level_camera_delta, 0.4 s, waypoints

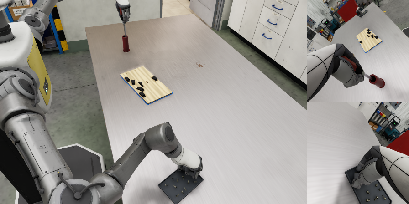R 135 788 466, 1 100 4, 96 0 -26, 0, tips 18 39 122, 19 62 123, 7 47 80, -11 44 72. L -190 574 1408, 2 100 2, -57 -1 82, 20, tips 16 -32 134, 20 -68 136, 5 -67 133, -11 -46 60. Base. Camera 794, 0 67 74, 100 0 0

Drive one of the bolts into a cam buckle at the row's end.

R499502500500500500501t500500500i499501500m500500500r500500500 L501473500500500500485t495457479i501527488m500517492r500501500 B500500500
